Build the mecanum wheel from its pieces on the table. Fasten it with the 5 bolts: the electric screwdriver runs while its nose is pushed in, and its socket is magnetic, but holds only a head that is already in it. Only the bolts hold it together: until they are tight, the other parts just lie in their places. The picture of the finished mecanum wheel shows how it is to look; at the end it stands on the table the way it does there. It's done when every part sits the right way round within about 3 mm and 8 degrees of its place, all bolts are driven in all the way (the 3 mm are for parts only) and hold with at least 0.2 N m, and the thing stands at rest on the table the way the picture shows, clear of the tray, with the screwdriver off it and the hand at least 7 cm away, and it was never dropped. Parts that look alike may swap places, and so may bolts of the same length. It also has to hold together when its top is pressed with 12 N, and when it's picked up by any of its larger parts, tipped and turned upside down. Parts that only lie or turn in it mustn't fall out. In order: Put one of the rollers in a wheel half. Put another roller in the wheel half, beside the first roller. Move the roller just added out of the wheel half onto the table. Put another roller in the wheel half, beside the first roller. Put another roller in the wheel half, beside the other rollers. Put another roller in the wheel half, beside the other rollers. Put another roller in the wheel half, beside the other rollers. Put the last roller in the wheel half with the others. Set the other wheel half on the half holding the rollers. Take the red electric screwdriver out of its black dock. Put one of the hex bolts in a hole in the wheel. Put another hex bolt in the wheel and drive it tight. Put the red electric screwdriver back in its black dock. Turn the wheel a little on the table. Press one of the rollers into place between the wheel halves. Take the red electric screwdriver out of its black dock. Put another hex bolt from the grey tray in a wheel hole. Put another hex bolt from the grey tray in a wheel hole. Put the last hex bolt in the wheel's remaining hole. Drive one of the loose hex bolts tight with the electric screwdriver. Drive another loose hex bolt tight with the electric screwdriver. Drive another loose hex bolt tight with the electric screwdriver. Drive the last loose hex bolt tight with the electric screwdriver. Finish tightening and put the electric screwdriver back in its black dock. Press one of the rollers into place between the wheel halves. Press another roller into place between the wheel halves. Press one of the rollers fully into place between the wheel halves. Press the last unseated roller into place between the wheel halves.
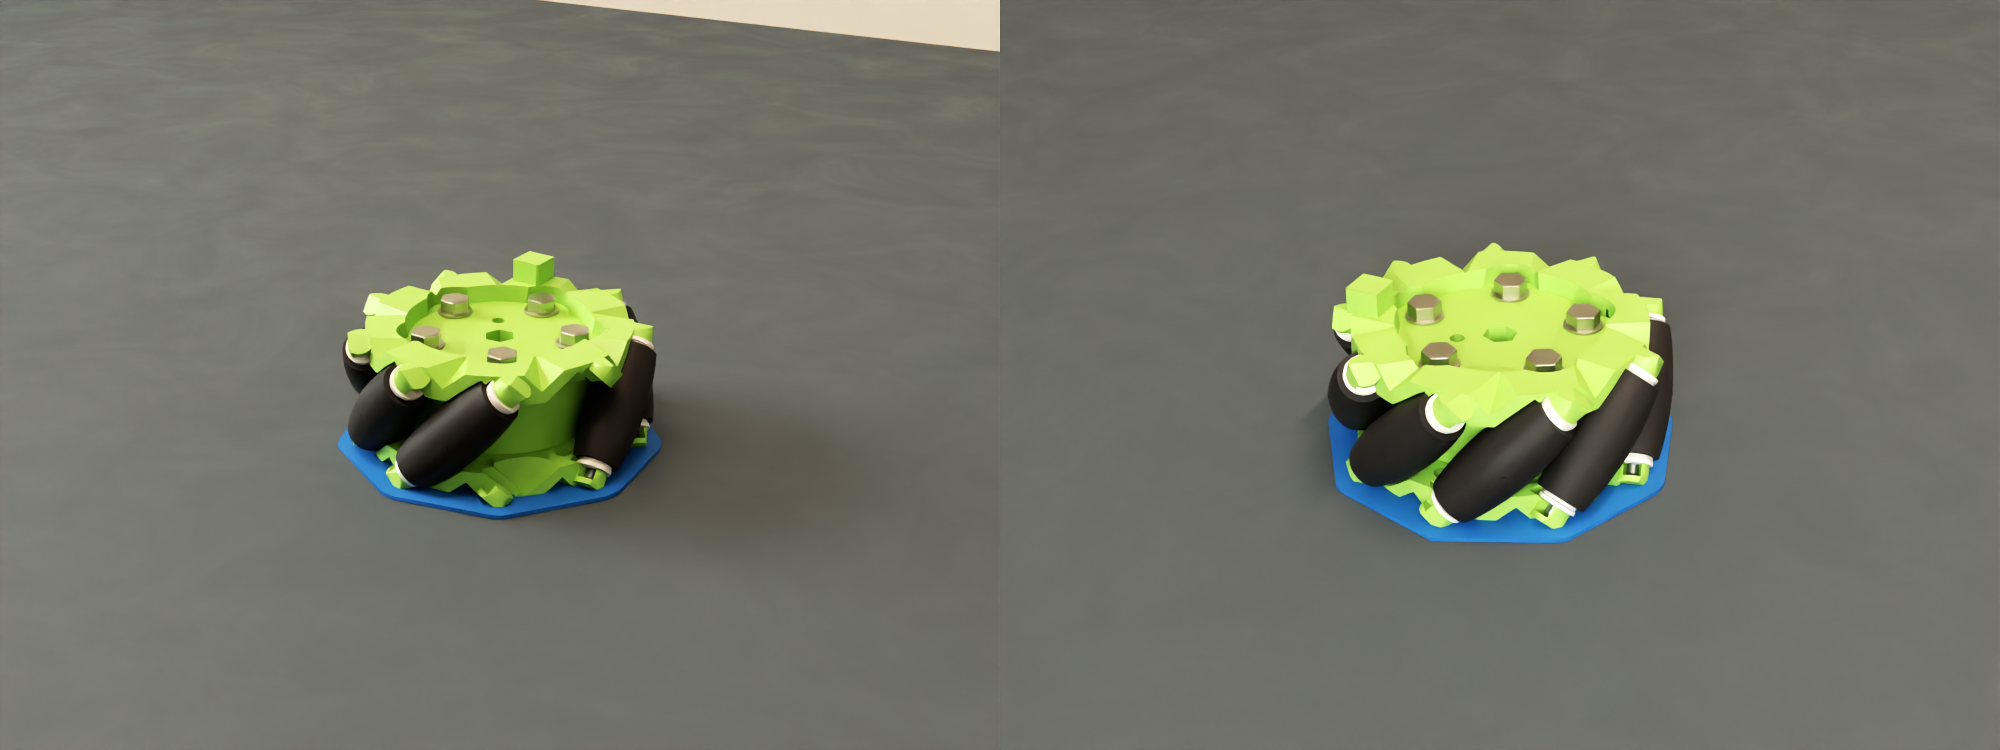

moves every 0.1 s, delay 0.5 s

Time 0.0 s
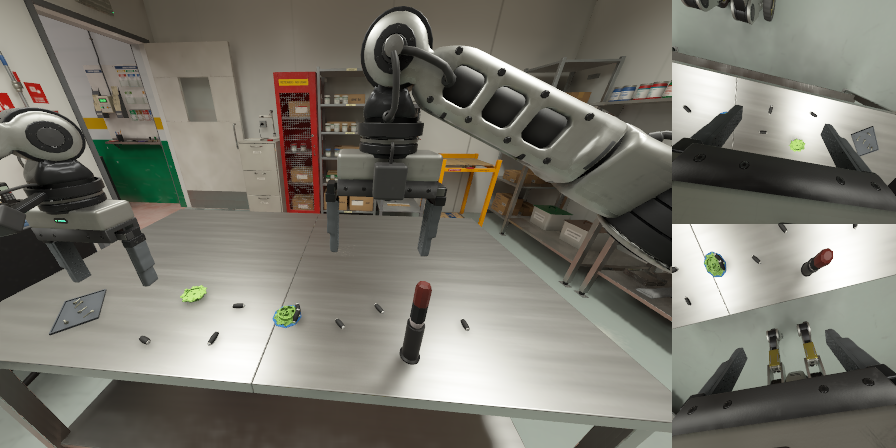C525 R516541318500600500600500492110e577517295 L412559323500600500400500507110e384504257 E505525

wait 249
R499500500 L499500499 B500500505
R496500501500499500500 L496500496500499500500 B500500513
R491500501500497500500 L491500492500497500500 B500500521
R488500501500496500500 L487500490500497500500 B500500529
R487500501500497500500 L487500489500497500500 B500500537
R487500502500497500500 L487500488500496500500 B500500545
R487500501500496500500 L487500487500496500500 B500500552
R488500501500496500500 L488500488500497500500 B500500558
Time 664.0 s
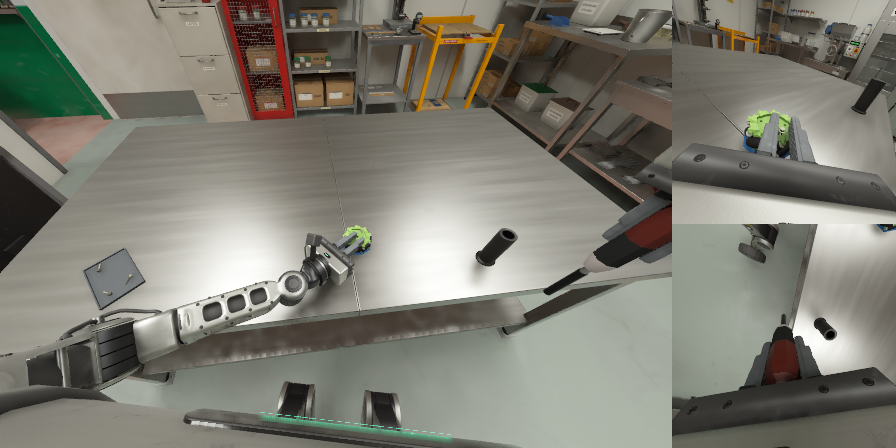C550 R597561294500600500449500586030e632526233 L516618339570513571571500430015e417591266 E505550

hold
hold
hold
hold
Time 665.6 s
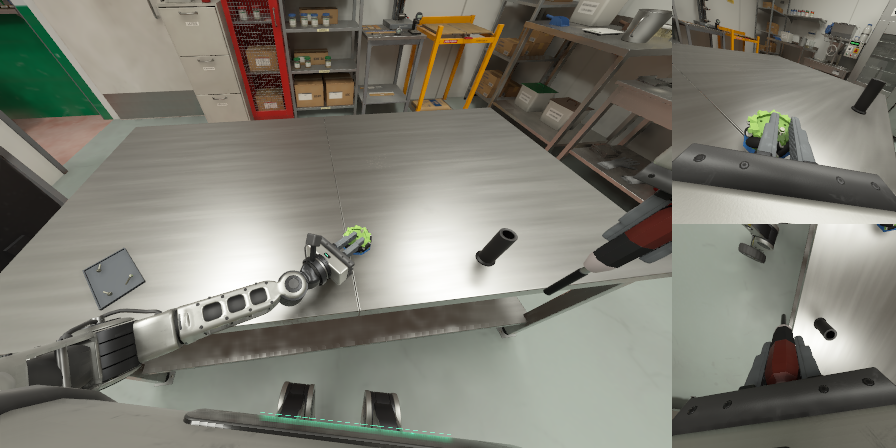C550 R597561294500600500449500586030e632526233 L516618339570513571571500430015e417591266 E505550

hold
hold
hold
hold
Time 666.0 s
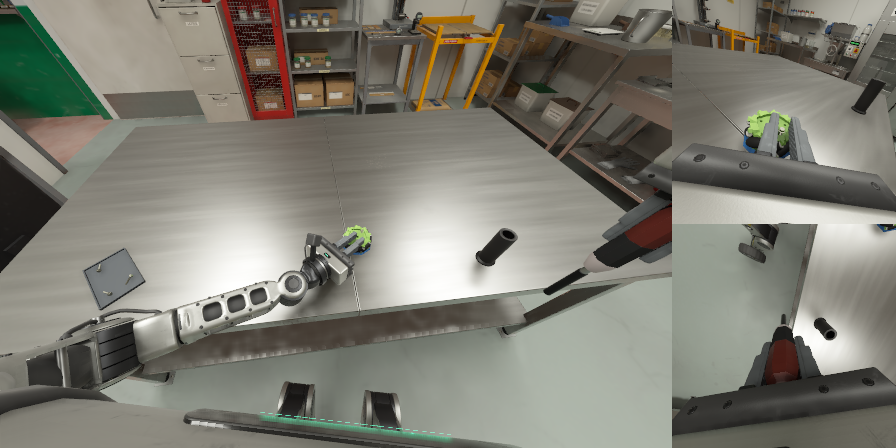C550 R597561294500600500449500586030e632526233 L516618339570513571571500430015e417591266 E505550

hold
hold
hold
hold
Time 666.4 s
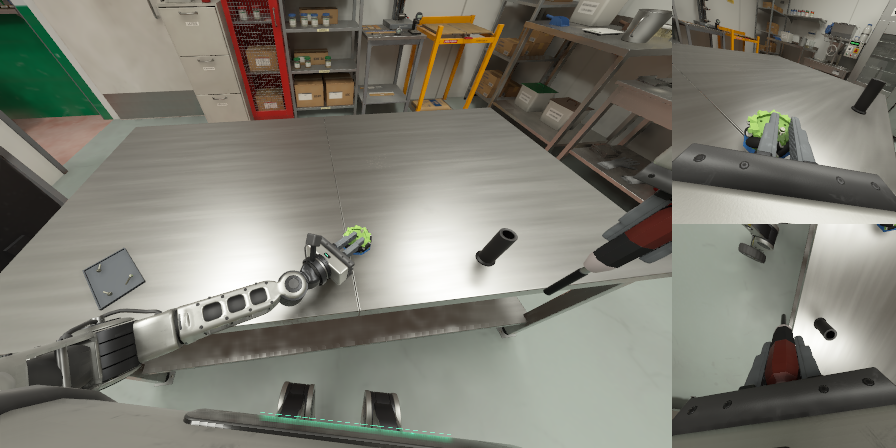C550 R597561294500600500449500586030e632526233 L516618339570513571571500430015e417591266 E505550

hold
hold
hold
hold
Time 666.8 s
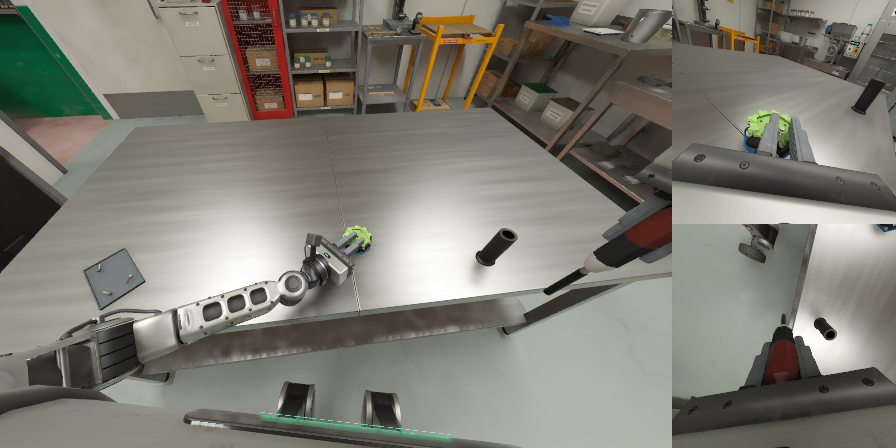C550 R597561294500600500449500586030e632526233 L516618339570513571571500430015e417591266 E505550

hold
hold
hold
hold
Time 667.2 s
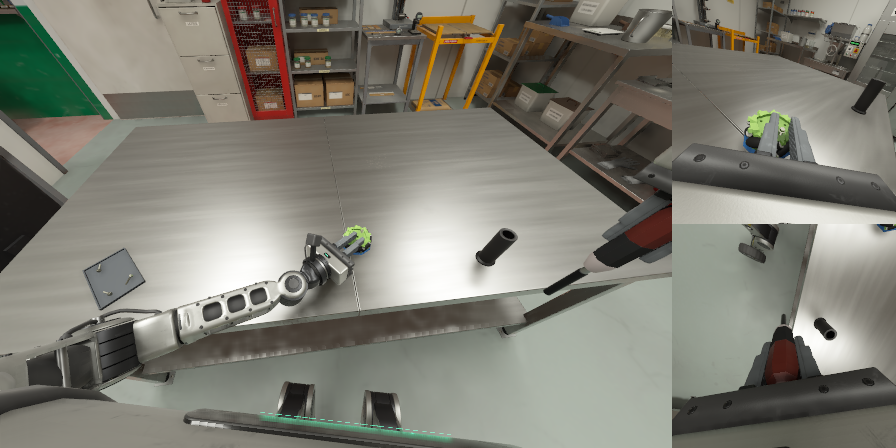C550 R597561294500600500449500586030e632526233 L516618339570513571571500430015e417591266 E505550

hold
hold
hold
hold
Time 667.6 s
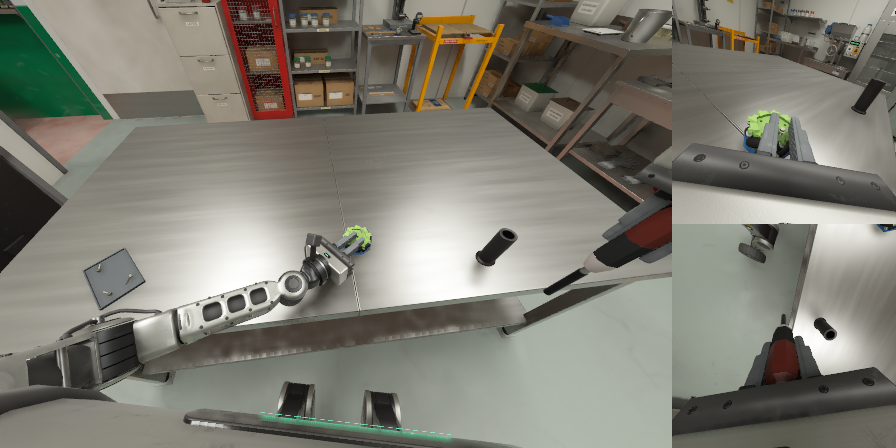C550 R597561294500600500449500586030e632526233 L516618339570513571571500430015e417591266 E505550

hold
hold
hold
hold
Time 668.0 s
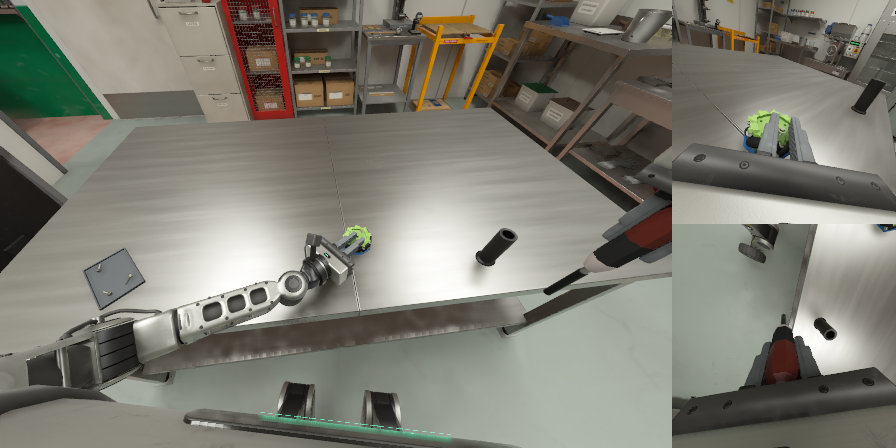C550 R597561294500600500449500586030e632526233 L516618339570513571571500430015e417591266 E505550

hold
hold
L500499500
L500496500
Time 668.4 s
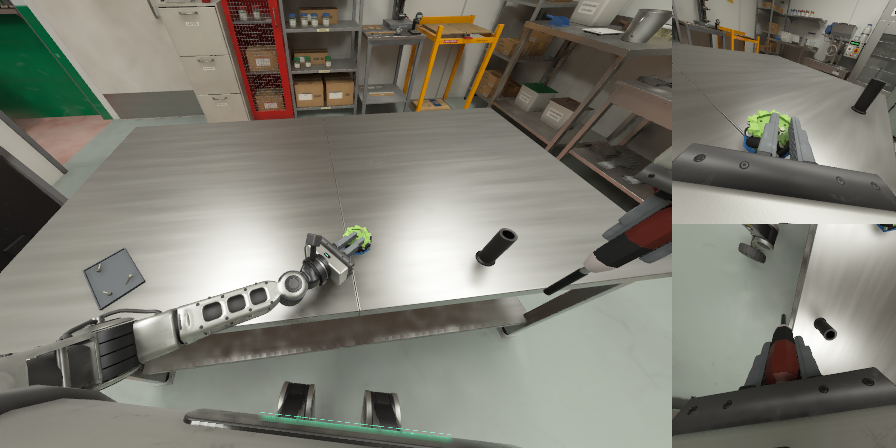C550 R597561294500600500449500586030e632526233 L516618339570513571571500430015e417591266 E505550

L500492500499501500504
L501487499499504501500
L502486498498509503500
L502489496496517507500
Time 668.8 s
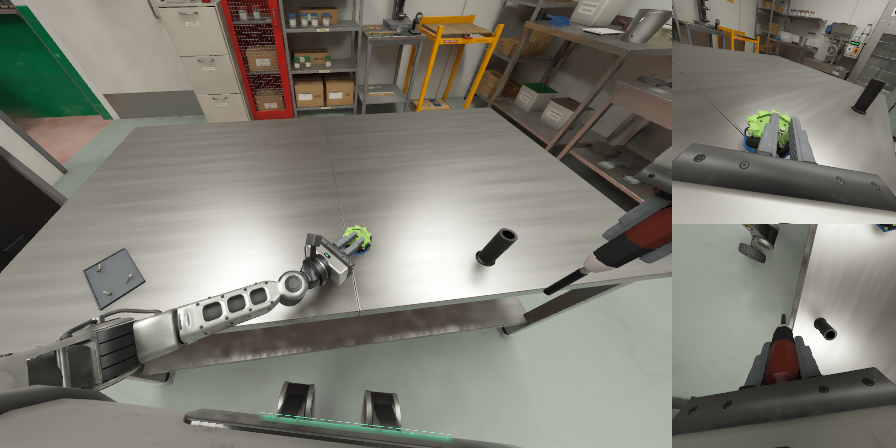C550 R597561294500600500449500586030e632526233 L516618339570513571571500430015e417591266 E505550

L502495494494524510509
L500500493493530513500
L499503492493534515508
L498504492495535516500
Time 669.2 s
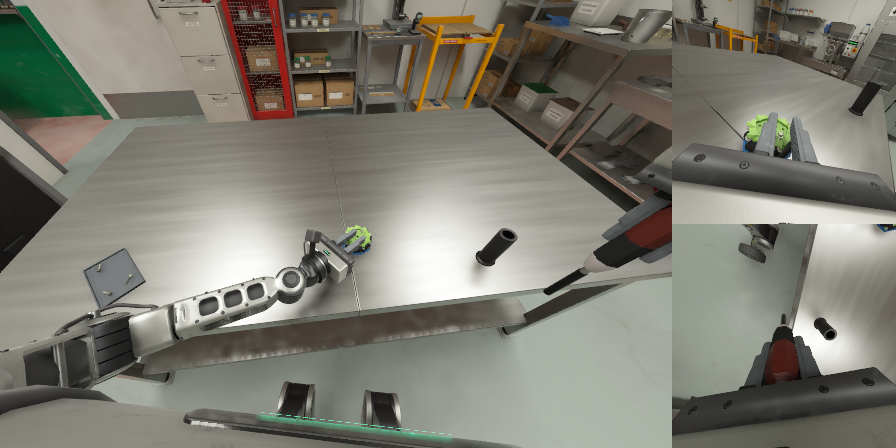C550 R597561294500600500449500586030e632526233 L516615339571514569570499428019e415589269 E505550

L497505491497536517507
L495504491499536518500
L494503492502536518508
L494504492505536517500
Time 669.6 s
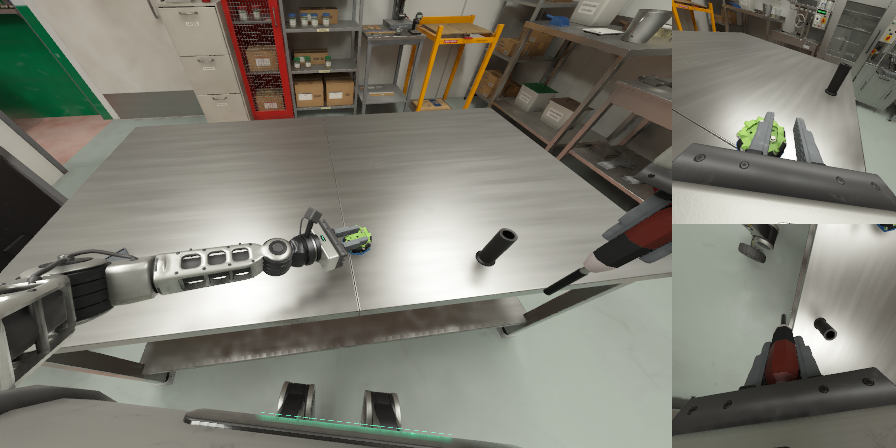C550 R597561294500600500449500586030e632526233 L518612336587529541542501409028e408572286 E505550

L494504493507536517507
L493503495508536516500
L492503496510536514507
L491503496512535512500
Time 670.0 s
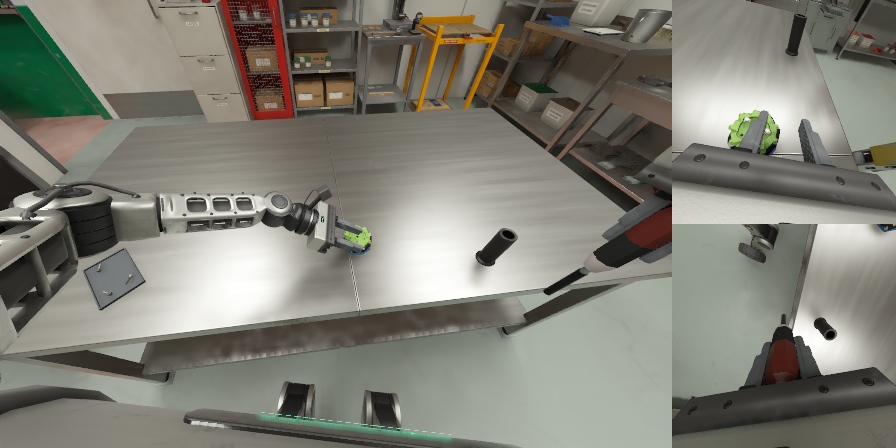C550 R597561294500600500449500586030e632526233 L516614333586551493491501400043e414555300 E505550

L492502498514535511508e535484507
L492502500515535509500
L493502501515535507507
L494502502516535504500e517485502
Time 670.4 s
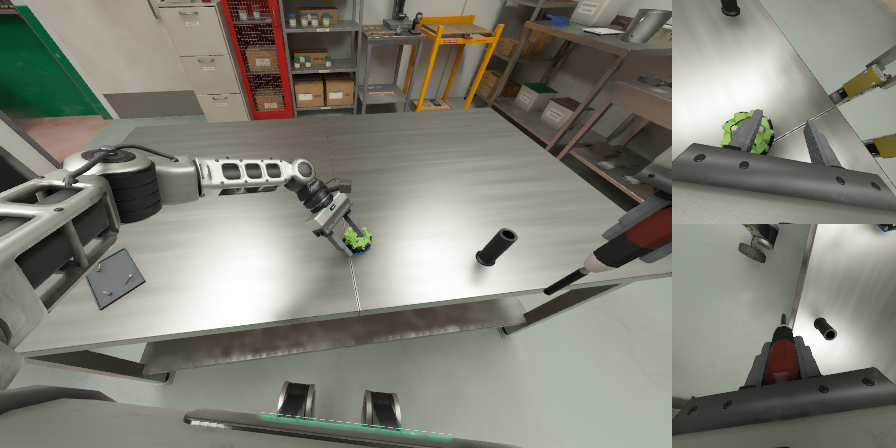C550 R597561294500600500449500586030e632526233 L514615330557572460442501419058e431548309 E505550

L495501502517535502508
L495501503517535500500
L497501504517535498507
L498501504516535496500e493485502
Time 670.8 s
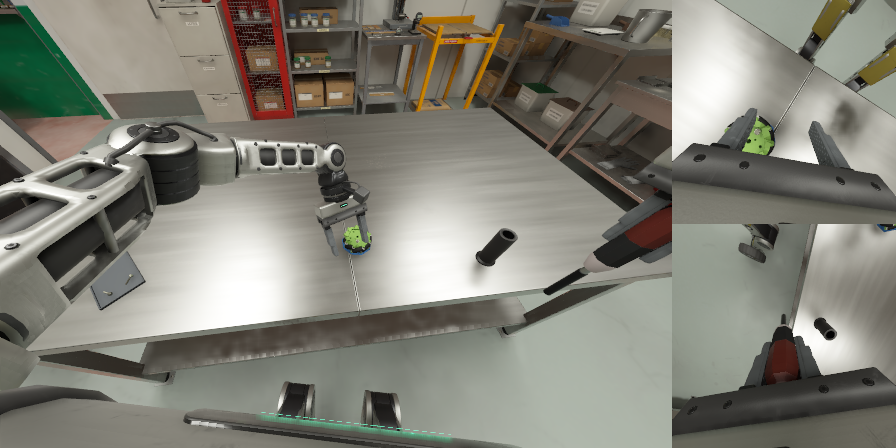C550 R597561294500600500449500586030e632526233 L510616329521587455409501459073e445542312 E505550

Re500501500 L499502503514531494504
L499505502511525495500
L500506502508518496500
L500509500504511497500
